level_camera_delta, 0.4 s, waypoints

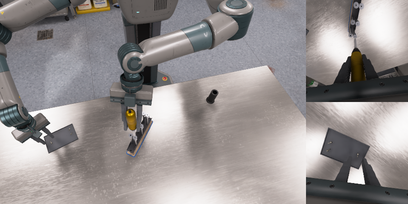R -489 884 296, 0 100 0, -70 0 -71, 34. L -57 622 256, -3 91 -41, 100 0 -9, 33. Camera 922, 2 87 50, 100 -3 0

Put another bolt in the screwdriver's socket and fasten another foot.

R500506500500500500471 L500498501500500499467
